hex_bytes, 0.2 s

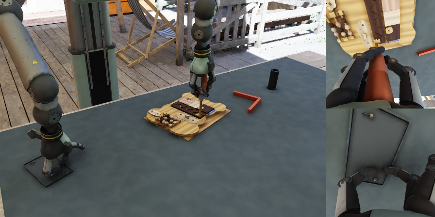R -338 641 729, -8 99 14, 32 -11 94, 10, tips 0 -14 127, 23 103 129, 0 13 130, -23 102 129. L 153 502 1013, 9 100 3, 85 -9 52, 27, tips 0 15 144, 23 0 146, 0 -30 146, -23 -1 146. Base. Camera 644, 0 50 87, 100 0 0

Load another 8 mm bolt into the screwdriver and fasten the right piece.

800800808800800800F688008327EA8007AE8448007BC7DE8007BF834800800800800800800E79800800800800800800800800800800800800800800800
